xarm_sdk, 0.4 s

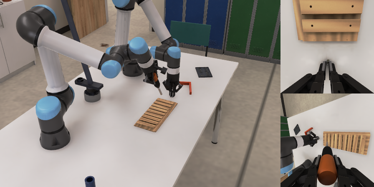R 435 -36 261, 3 54 -84, -1 -84 -54, 33. L 438 230 25, -1 0 -100, -100 2 1, 8. Camera 1014 -1300 1013, -40 76 -52, 89 45 -2
right.set_servo_cartesian([434.9, -36.2, 261.1, -147.5, -1.2, -1.5])
right.set_gripper_position(331)
left.set_servo_cartesian([438.3, 230.2, 25.3, 179.7, 0.2, -91.1])
left.set_gripper_position(77)

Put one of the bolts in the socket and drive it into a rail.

right.set_servo_cartesian([434.8, -36.4, 261.9, -147.3, -1.3, -1.5])
right.set_gripper_position(146)
left.set_servo_cartesian([438.5, 230.2, 25.2, 179.7, 0.3, -91.1])
left.set_gripper_position(90)
